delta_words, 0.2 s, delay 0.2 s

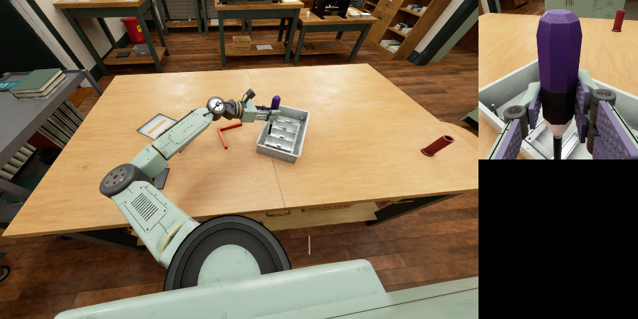R 140 425 556, 93 26 27, 28 0 -96, 30. Base. Head -8 54. Camera 1328, 0 81 59, 100 0 0

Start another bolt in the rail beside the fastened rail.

R left 1 up 10 near 1 tipaway 0 close 30 B500500500
